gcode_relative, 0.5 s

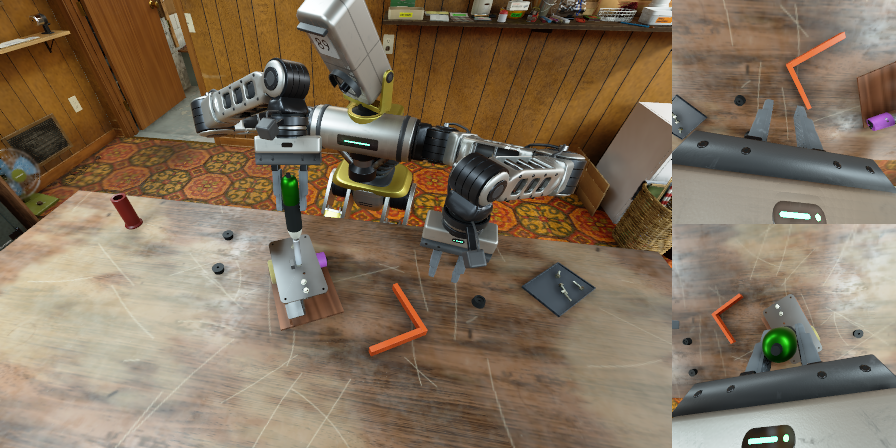R 480 -16 272, 41 14 -90, 34 -94 1, 31. L 459 279 171, 0 0 -100, 0 -100 0, 30. Base. Camera 871 215 635, -69 -25 -68, -34 94 -1

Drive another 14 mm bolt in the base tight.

T1 G91 G1 X-0.5 Y-1.3 Z-1.1 A0.0 B0.0 C0.0 S0.3
